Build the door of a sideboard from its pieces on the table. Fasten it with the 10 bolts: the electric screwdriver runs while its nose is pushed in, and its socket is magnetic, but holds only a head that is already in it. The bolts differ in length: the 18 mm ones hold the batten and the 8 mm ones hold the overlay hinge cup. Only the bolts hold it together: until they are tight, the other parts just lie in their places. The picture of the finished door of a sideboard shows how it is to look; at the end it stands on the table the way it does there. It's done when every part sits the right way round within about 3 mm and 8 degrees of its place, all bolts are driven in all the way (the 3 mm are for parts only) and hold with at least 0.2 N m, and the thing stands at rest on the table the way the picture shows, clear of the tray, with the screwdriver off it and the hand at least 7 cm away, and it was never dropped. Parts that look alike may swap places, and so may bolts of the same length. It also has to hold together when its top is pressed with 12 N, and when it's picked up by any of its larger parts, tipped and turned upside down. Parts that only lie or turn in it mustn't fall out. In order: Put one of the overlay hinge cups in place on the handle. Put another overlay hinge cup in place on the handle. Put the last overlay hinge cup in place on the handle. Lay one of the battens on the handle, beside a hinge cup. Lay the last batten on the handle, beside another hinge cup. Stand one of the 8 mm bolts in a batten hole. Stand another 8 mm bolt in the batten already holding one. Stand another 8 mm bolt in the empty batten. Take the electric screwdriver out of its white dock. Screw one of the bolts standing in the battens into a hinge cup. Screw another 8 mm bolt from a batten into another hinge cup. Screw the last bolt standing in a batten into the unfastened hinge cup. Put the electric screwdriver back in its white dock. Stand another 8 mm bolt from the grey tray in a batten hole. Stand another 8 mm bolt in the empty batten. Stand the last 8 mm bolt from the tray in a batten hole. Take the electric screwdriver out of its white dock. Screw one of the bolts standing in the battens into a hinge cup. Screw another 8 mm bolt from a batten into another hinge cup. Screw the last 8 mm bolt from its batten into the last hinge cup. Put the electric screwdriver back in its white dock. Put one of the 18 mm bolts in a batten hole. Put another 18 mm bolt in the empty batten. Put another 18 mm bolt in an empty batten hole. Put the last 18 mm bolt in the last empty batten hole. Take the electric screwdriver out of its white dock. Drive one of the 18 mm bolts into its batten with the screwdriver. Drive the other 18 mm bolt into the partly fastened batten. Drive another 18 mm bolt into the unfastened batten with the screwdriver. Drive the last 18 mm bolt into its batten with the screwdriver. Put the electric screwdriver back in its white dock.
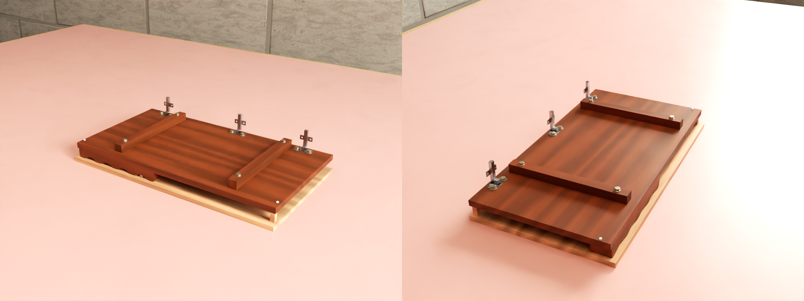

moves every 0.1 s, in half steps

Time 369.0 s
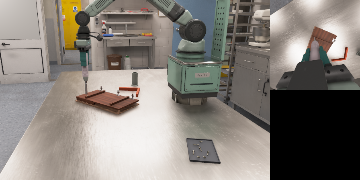C517 R437560561499600500509500600032e506459572

R508504498
R504504500
R502502500
hold
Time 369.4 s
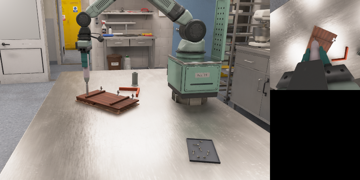C517 R438561561499600500509500600032e506459571

R500500500
R500500500
R500502500
hold
